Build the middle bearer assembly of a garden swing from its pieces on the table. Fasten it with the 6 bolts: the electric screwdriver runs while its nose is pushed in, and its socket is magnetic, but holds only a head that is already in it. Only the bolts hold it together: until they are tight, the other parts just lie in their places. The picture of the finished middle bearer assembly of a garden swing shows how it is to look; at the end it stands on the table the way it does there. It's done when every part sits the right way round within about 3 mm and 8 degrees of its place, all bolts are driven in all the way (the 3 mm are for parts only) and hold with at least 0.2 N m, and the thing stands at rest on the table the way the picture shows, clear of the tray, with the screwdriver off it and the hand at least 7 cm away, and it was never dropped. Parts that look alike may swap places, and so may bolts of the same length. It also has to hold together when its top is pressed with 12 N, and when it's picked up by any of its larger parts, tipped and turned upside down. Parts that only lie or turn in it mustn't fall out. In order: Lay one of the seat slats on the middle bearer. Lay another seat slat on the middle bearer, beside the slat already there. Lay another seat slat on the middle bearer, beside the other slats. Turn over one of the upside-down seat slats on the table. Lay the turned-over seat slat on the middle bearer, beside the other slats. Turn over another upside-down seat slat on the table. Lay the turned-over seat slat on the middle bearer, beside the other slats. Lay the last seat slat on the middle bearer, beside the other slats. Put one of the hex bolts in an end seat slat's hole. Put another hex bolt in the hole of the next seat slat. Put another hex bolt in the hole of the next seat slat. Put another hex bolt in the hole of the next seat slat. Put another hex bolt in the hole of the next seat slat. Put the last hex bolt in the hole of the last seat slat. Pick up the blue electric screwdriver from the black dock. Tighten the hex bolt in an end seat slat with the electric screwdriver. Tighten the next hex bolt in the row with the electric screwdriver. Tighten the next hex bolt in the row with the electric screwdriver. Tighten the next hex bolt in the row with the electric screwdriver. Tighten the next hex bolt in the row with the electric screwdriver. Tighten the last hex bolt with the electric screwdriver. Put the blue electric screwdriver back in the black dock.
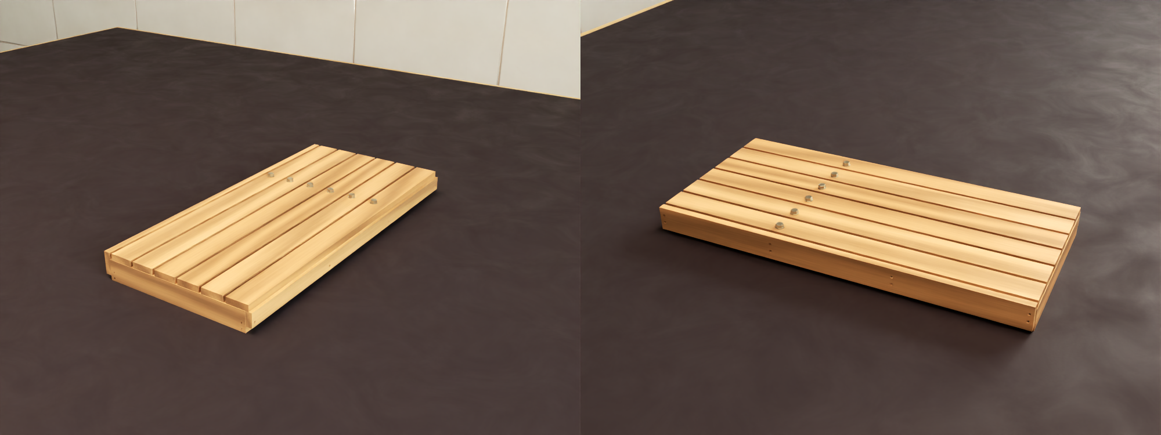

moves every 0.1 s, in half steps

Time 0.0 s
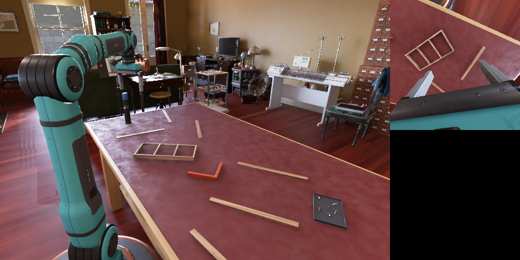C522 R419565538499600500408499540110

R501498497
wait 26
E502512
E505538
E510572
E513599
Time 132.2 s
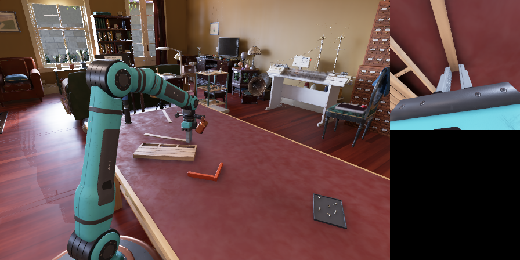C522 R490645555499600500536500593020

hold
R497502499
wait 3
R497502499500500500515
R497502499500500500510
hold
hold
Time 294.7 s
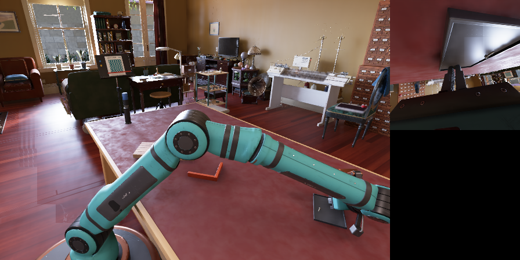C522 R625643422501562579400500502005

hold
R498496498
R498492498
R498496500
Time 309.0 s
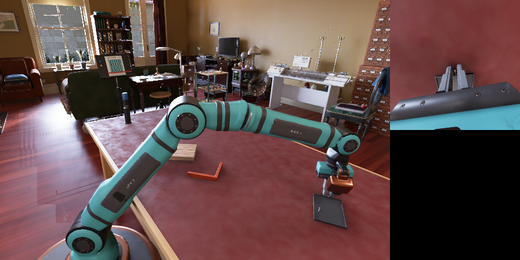C522 R627645432501600500596499471012

R498502501500500500497
hold
R499496498500500500497
hold
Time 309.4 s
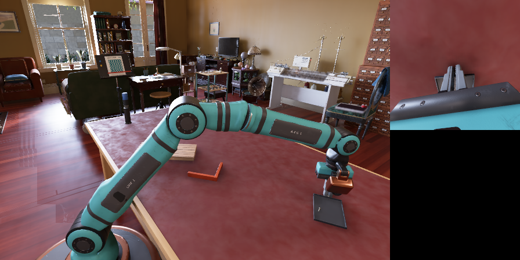C522 R627646432501600500596499471006

hold
hold
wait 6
R496490499
R496484499500498500500
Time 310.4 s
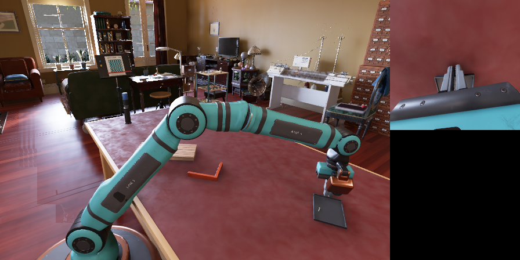C522 R627645432501600500596500471006

R495474497500494500500
R493474492500484500500
R489476484500468500500
R484484477500448500500
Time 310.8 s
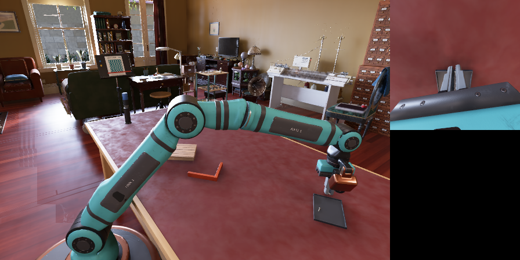C522 R626642431500600500598500480006

R480490472500434500500
R478496468500424500500
R477496468500422498500
R477498470500420498500
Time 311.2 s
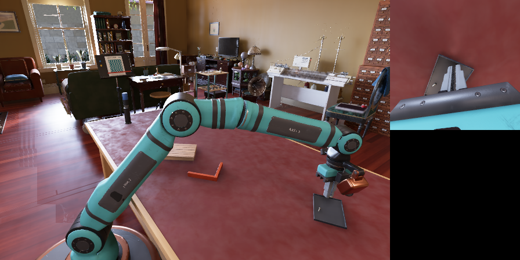C522 R623641426501600500598499522006

R476498470500422500500
R478500471500428500500
R483504476500440500500
R488508482500456500500
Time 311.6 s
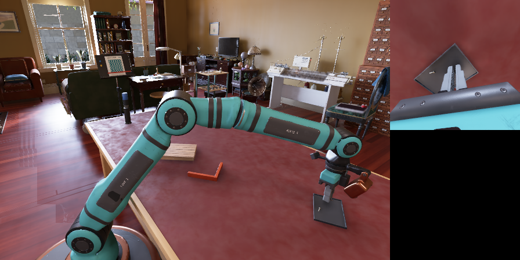C522 R620642421501600501579499562006

R492514491500476500500
R496516496500490500500
R497510500
R497504500
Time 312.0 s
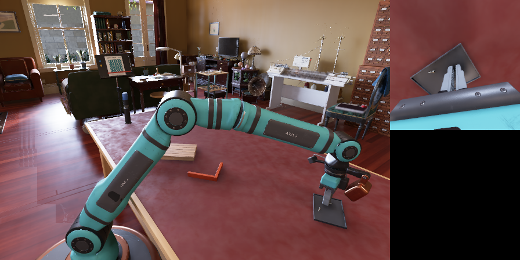C522 R619645420500600501572499570006

hold
hold
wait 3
R499496499500500500506
hold
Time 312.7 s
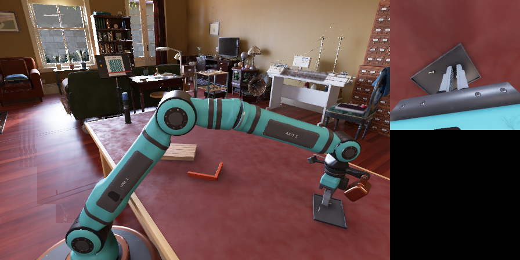C522 R619645420500600501572499570012

hold
hold
hold
hold
hold
hold
hold
hold
hold
hold
hold
hold
hold
R497498500
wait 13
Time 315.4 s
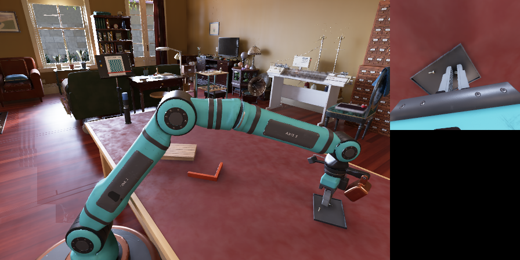C522 R619645420500600501572499570012

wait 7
R497494500
R499490499
R499486499499500496500
R499482499494500492500
R499478499484500485500
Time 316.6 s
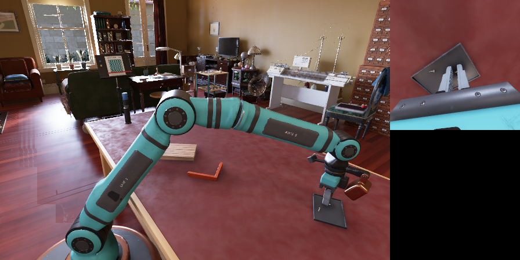C522 R619644420501600500572499570012

R499478499476500476505
R500478497466500467500
R499480496457500458500
R500484497456500457500
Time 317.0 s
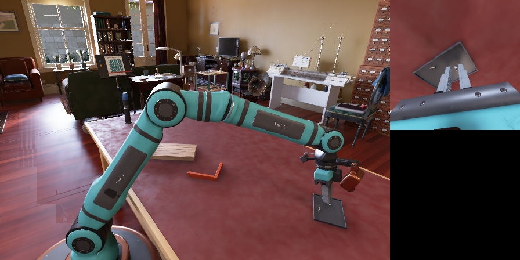C522 R619641420516598485572499570017

R499488499460498461500
R500490500467498468500
R499490499470500471500
R497490500469500469503
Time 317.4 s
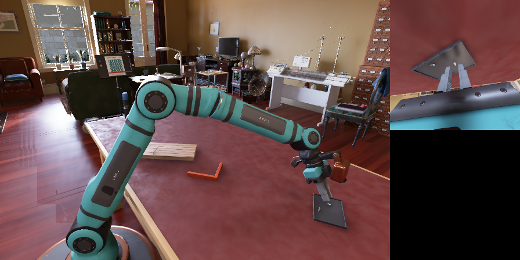C522 R619639420538584462571500570017

R497492500466500466500
R497496503467498468497
R497498503473498471500
R497500500480500480500
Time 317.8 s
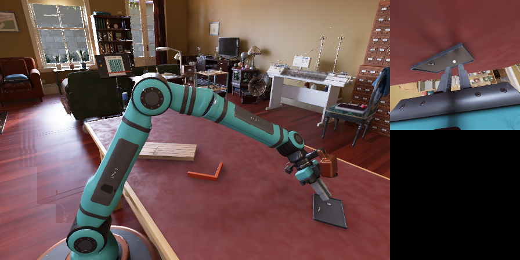C522 R619639420552567448571500571017

R497502500
R499502499496500496500
R499500499
R499498499500500500503
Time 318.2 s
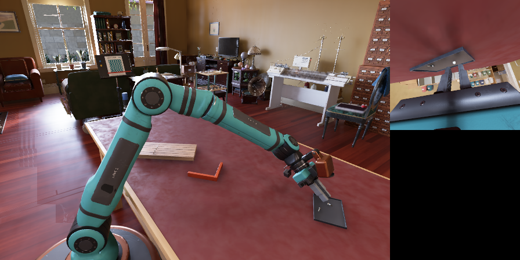C522 R619640420555562445571500571017

R497498500500500500500
R497498500500500500497
hold
hold
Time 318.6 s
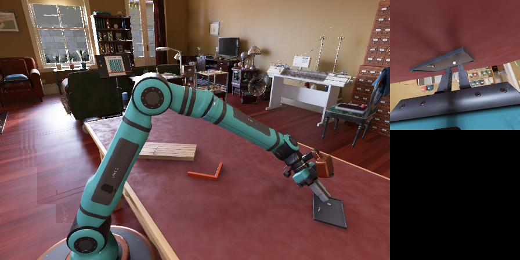C522 R619640420555562445571500571016

R499496499
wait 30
R499498499
R501500496
R506504491501498499496
R507508487
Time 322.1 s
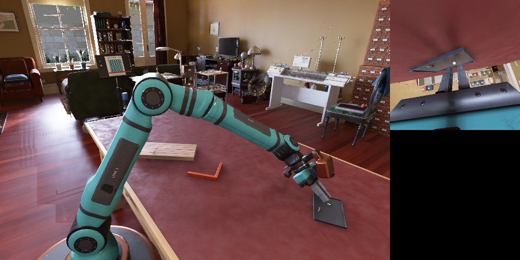C522 R619640420555562445571500571013

R508512486501496499500
R506510489
R504508493
R500504497
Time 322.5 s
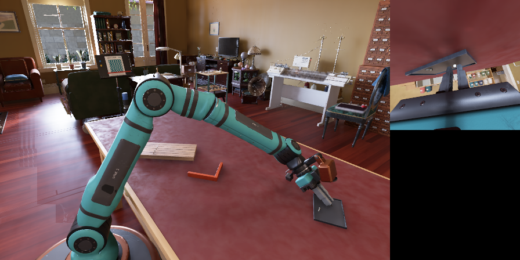C522 R621642418557562446569499572012

R499502499
hold
hold
R499498499500500500497
hold
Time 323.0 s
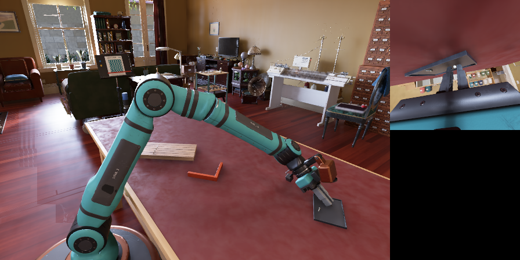C522 R621643417557562446569499572007

R499498499500500500497
hold
hold
R497494500
R497490500
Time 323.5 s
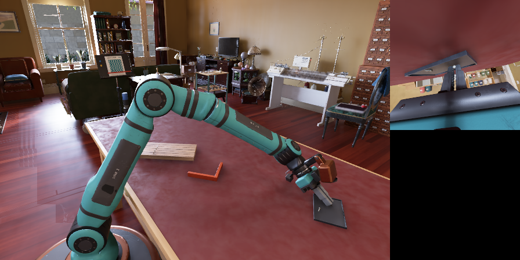C522 R621643417557562446569499572006

R497480500500500500504
R497468500
R499466499
R499470499
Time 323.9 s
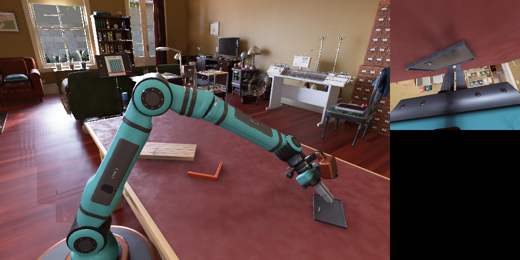C522 R621639418557562446569499572006

R499482499
hold
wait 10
R496494501
R489492505501498501500
